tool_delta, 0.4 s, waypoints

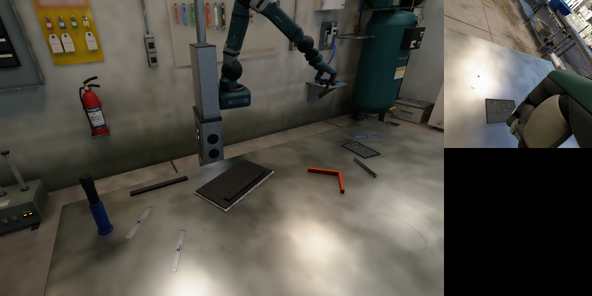R 494 319 1181, 0 100 0, 93 0 -36, 0, tips 21 44 80, 17 48 124, 6 44 74. Base. Camera 600, -2 47 88, 100 5 0

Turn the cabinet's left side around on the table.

R472501500500500506500t500500500i500500500m500500499 B500500448
